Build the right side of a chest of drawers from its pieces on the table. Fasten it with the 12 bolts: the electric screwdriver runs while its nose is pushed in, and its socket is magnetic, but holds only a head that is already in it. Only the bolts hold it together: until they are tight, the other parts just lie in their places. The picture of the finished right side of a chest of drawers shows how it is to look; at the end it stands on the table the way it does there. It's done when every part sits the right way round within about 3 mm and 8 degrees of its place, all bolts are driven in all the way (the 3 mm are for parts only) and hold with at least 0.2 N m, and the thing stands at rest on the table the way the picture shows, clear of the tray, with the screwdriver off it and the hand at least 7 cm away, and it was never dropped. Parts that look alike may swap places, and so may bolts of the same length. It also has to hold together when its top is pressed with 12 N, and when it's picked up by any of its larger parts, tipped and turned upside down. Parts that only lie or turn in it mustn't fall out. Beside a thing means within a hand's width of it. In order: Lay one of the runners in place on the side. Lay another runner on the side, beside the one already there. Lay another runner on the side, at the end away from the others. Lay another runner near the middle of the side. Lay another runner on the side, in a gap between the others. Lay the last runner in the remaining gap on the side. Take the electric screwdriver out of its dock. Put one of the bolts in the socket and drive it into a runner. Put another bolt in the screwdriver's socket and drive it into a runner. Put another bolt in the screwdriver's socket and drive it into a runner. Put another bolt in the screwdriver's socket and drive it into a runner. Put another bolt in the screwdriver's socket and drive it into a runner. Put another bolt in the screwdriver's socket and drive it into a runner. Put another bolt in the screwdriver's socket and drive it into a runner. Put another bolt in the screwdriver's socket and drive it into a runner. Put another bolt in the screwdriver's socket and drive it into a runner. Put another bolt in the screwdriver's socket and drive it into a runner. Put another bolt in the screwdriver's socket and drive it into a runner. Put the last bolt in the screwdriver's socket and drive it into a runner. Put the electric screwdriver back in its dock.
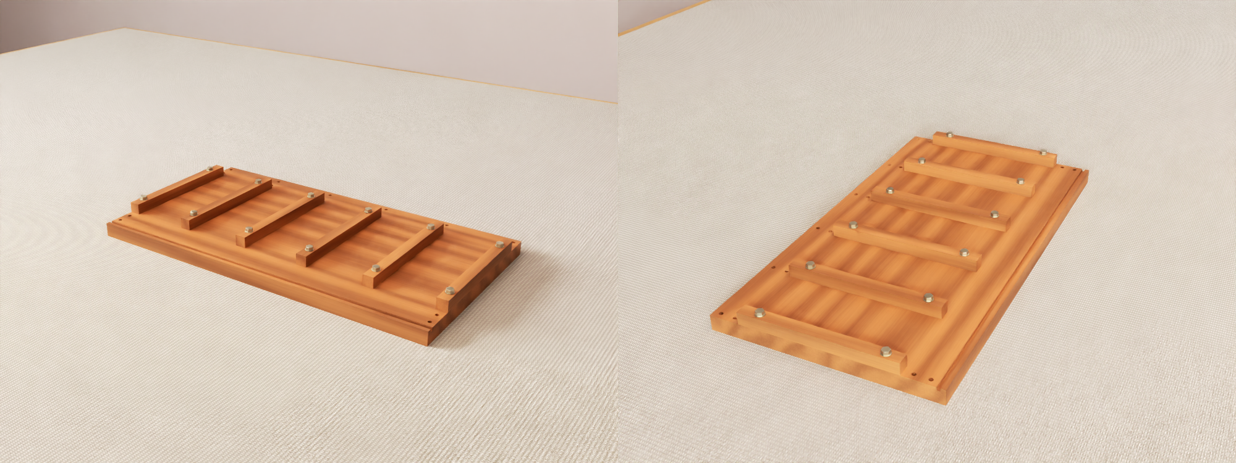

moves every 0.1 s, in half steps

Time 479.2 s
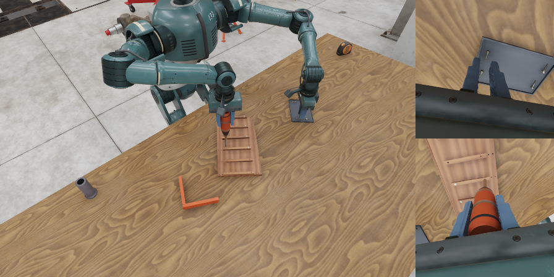C550 R502671409498600500400498494036e430597396 L588707449498600499503501600017e589634523

R500504500
R500504500
R500504500
R500502500
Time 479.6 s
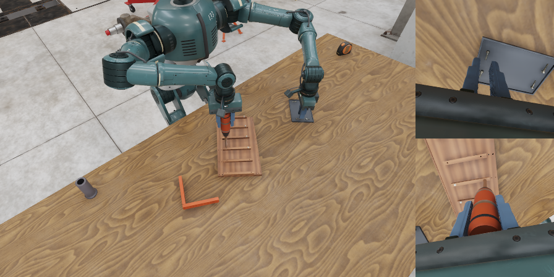C550 R502672409498600500400498494036e430598395 L588707449498600499503501600017e589634523

R500502500
R500502500
hold
R500502500
